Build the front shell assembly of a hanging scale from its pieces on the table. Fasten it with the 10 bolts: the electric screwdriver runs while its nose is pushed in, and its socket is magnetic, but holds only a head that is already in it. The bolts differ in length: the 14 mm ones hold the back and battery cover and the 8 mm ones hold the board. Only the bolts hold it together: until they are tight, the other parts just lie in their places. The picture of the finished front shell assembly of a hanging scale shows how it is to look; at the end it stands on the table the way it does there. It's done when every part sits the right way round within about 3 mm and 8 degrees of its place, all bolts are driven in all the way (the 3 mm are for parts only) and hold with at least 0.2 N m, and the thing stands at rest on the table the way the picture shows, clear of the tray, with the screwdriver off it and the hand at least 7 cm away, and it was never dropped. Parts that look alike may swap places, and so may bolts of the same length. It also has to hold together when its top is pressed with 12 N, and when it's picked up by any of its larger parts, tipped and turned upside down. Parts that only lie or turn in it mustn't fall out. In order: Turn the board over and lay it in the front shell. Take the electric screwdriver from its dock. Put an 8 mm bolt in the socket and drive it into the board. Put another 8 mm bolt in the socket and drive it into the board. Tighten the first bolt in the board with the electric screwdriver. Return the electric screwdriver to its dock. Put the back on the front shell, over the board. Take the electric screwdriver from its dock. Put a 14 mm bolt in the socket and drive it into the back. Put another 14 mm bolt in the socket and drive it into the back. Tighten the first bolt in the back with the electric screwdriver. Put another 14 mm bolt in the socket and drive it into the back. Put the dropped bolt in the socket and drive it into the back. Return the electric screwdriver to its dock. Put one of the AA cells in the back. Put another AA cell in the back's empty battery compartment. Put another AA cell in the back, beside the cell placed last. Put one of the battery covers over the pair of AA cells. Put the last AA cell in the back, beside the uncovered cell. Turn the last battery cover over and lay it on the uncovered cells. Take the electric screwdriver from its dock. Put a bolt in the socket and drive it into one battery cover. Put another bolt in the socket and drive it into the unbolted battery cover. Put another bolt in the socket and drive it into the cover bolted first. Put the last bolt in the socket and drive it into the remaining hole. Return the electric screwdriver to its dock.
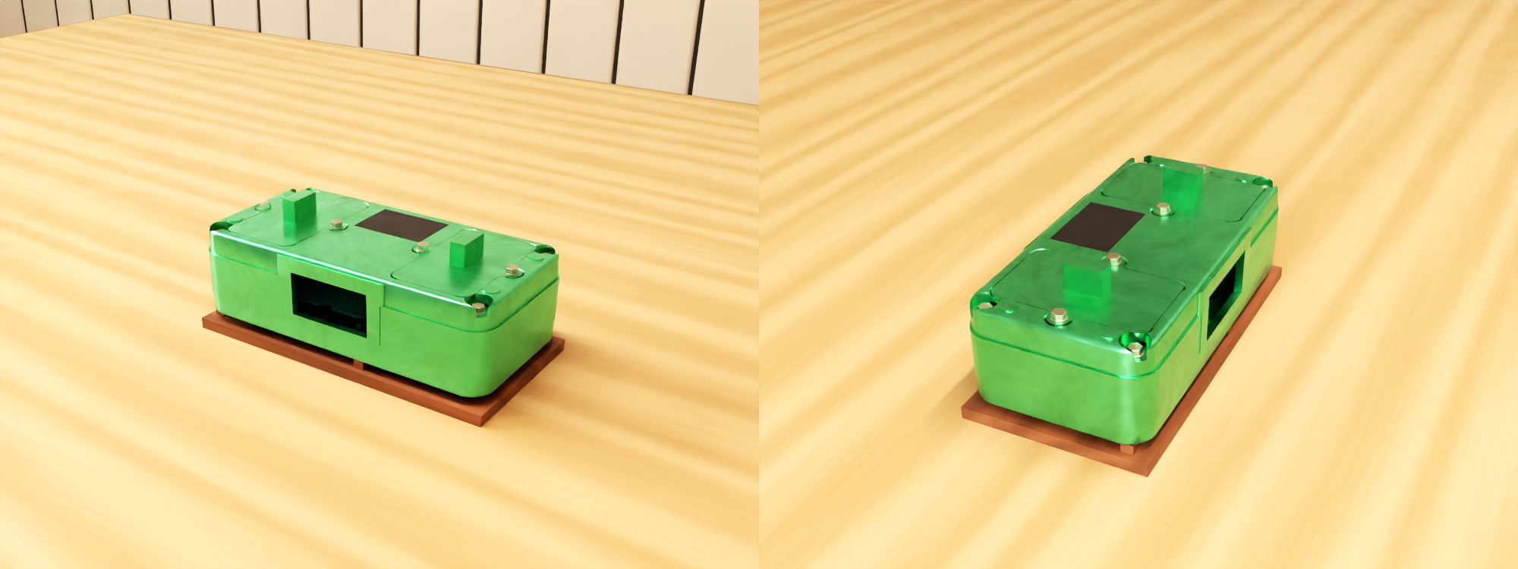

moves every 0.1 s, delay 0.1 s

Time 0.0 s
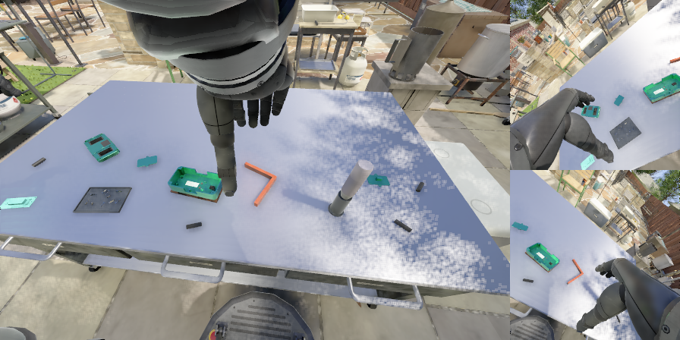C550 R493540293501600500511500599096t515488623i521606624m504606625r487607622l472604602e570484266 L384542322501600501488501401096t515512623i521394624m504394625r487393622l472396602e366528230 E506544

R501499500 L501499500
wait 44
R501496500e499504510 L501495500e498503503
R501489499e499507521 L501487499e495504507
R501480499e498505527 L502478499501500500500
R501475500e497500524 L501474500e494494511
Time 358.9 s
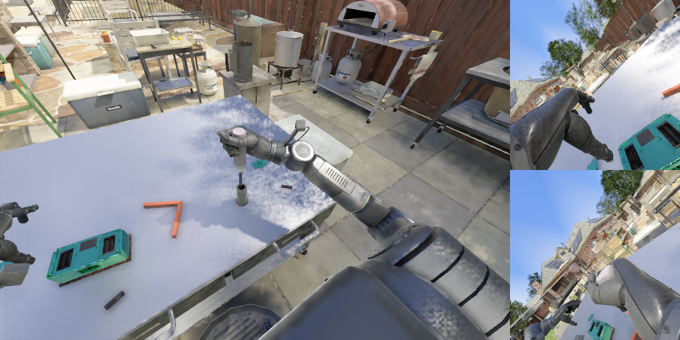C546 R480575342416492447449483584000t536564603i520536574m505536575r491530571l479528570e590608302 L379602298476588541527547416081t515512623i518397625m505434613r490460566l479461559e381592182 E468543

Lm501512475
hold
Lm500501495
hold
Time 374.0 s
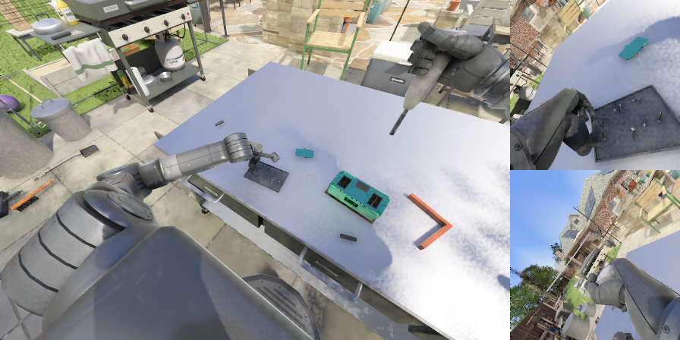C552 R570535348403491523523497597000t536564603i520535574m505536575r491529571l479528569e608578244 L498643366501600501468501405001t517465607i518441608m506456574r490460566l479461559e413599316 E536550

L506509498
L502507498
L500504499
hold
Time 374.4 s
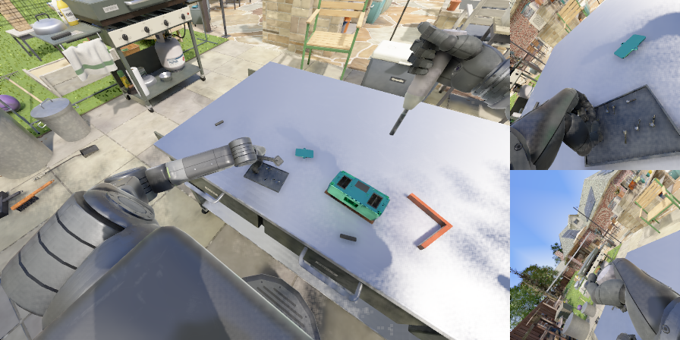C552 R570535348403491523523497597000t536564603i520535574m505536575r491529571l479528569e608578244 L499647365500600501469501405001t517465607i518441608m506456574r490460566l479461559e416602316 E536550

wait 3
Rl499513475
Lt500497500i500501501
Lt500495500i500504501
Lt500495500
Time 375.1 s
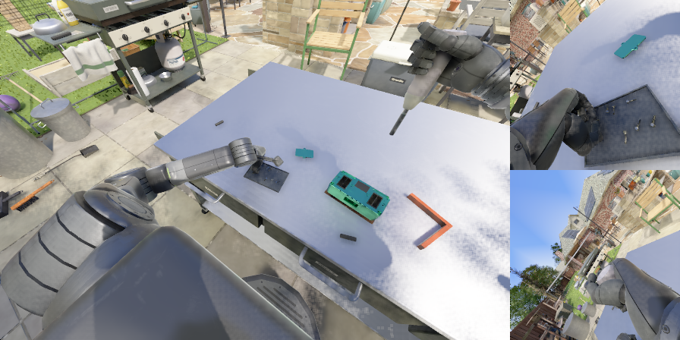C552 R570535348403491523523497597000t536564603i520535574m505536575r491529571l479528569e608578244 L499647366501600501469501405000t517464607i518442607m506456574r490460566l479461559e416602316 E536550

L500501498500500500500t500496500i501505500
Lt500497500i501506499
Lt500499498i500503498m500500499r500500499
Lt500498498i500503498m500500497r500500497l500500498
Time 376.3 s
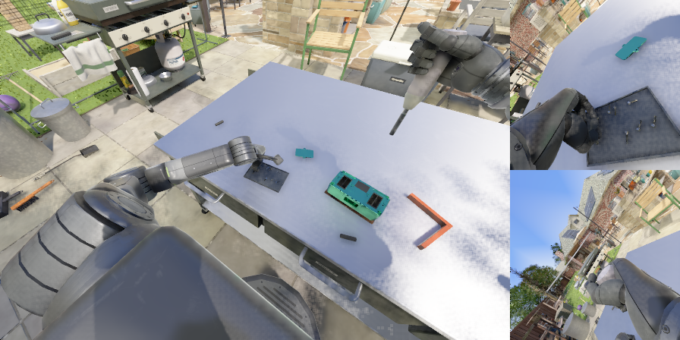C552 R570535348403491523523497597000t536564603i520535574m506536575r491529571l479528569e608578244 L499645366501600501469501405000t517459606i519446608m507456567r490459560l479460555e416601316 E536550

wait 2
L500497499i500502499
L500493498t500499499m500500501
L500488498i500501499r500500501l500500501
L500485498m500500502
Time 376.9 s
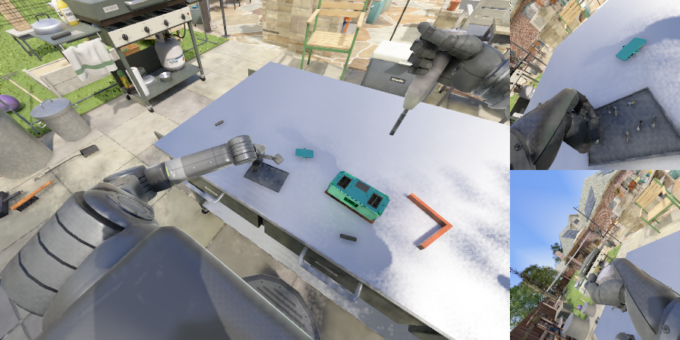C552 R570535348403491523523497597000t536564603i520535574m506536575r491529571l479528569e608578244 L499644365501600501469501405000t517460606i519447608m507456568r490459560l479460555e416601316 E536550

Rt498511493 L500486499m500500502r500500502l500500502
Rl500513474 L500491499i500501500m500500502
Lm500500502l500501501
Ri499509478m498505476 Lr500500501
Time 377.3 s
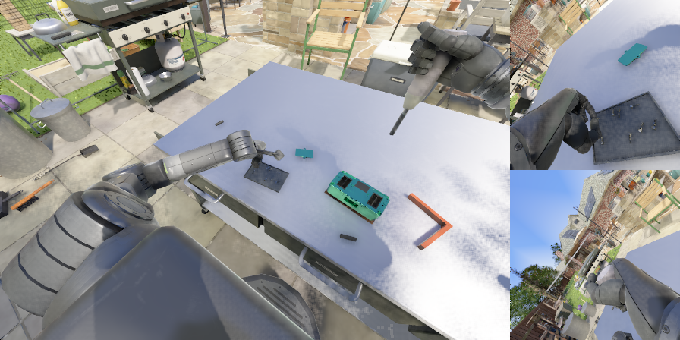C552 R570535348403491523523497597000t536564603i520535574m506536575r491529571l479528569e608578244 L499640365501600501469501405000t517459606i519446608m507456570r490459562l479460556e415600317 E536550

Ll500500501
Lt501500500
Lm500500501r500500501
Rl499513475
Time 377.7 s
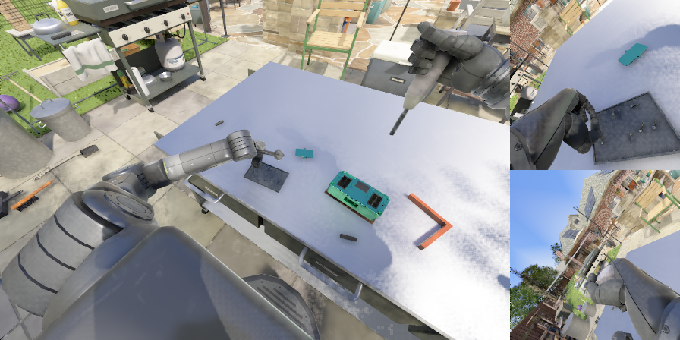C552 R570535348403491523523497597000t536564603i520535574m505536575r491529571l479528569e608578244 L499640365501600501469501405000t518460606i519446608m507457571r490459563l479460557e415600317 E536550

hold
hold
hold
Rm499505476 Lt499499500
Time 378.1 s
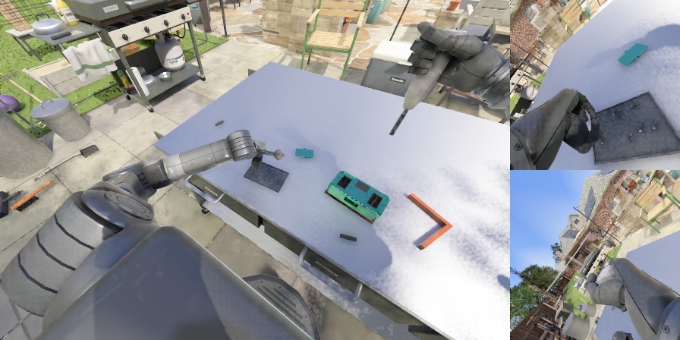C552 R570535348403491523523497597000t536564603i520535574m505536575r491529571l479528569e608578244 L499640365501600501469501405000t518460606i519447608m507457572r490459564l479460558e415600317 E536550

hold
Rl498512475
Rl499513475
Rl499513475
Rr499510476
hold
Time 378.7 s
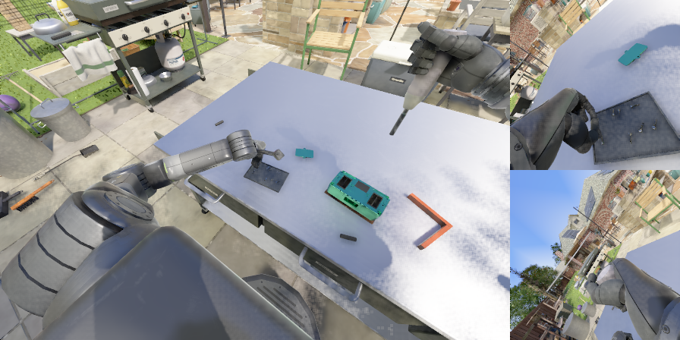C552 R570535348403491523523497597000t536564603i520535574m505536575r491529571l479528569e608578244 L499640365501600501469501405000t517460606i519447608m507457572r490459564l479460558e415600317 E536550

hold
L500494498
L501488498
L505482497502501502500
L511480495504504505500
L520481492508509509500
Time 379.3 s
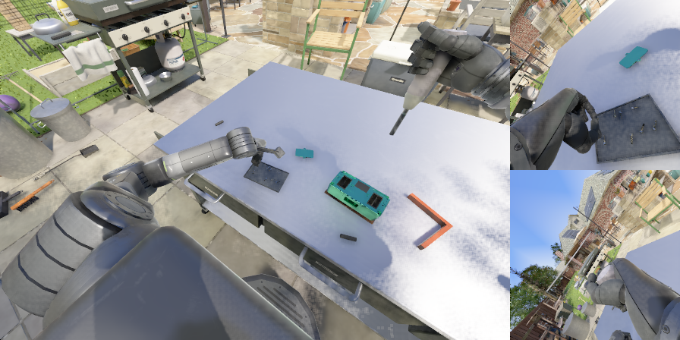C552 R570535348403491523523497597000t536564603i520535574m505536575r491529571l479528569e608578244 L500637365501600501469502405000t517460606i519447608m507457572r490459564l479460558e416599318 E536550

L528483491512512514500
L532485488515514516500
Rr498510475 L534485487516515517500
R496498501l498512475 L533484488516516517500
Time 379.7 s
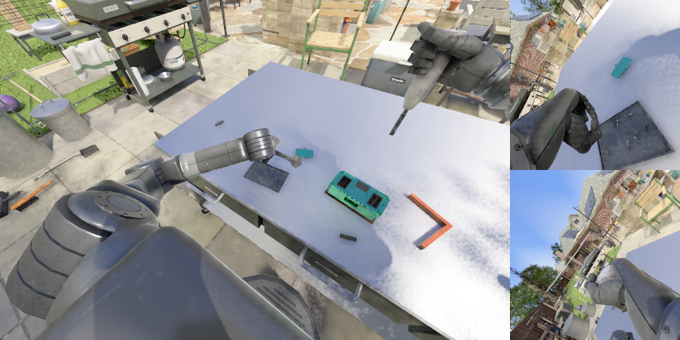C552 R570535348403491523523497597000t536564603i520535574m505536575r491529571l479528569e608578244 L508630363487598515457508410000t517460606i519447608m507457572r490459564l479460558e428602323 E536550

R490497504 L534483489516516518500
R480498511l499513475 L534484489516516518500e540496513
R472498518t498511492l499513475 L532486488515515517500
R462499524i500509478 L531487488515515517500
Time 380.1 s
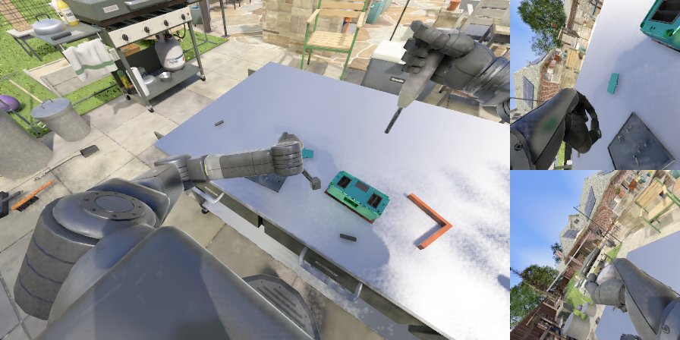C552 R566535351403491523523497597000t536564603i520535574m505536575r491529571l478527569e606578246 L522623359469585544433513427000t517460606i519447608m507457572r490459564l479460558e444602328 E536550

R456498528 L532486487515516517500
R454499529 L532486488515516517500
R454499528e473491527 L532486487516516517500t501499500
R461508518t497510494 L531487487516515517500
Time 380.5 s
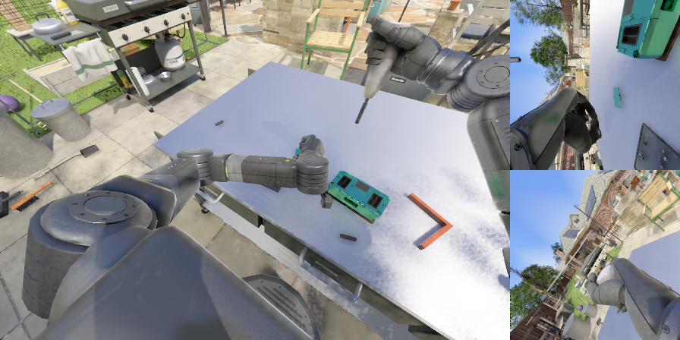C553 R550535362403491523523497597000t536564602i520535574m505536575r491529571l479527569e597576257 L535618354463564567417509446000t517460606i519447608m507457572r490459564l479460558e458599330 E536550

R471518505 L529487488515515516500e527487504
R486526491r498510476 L525489490513513514500
R497529481e508523483 L521491492511511511500
R504530479e511524479 L515494494507508508500
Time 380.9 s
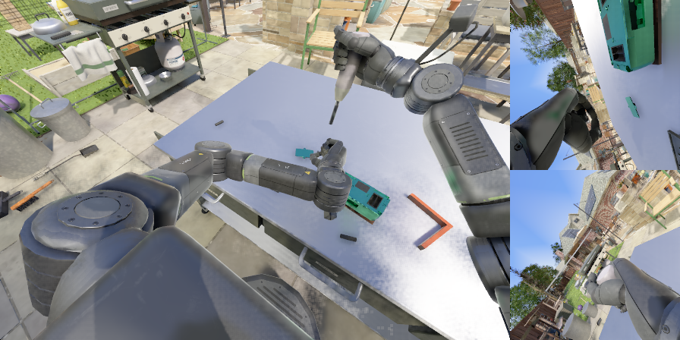C553 R538542366403491523523497597000t536564602i520535574m505536575r491529570l479527569e592579260 L547612351467540585407498464000t518459607i519446608m507457572r490459564l479460558e469595332 E536550

R504527481 L510495496504505505500
R501520487m500505476 L504496498502502503500
R499515493 L501498498501501501500
R499507497t498510494l499513475
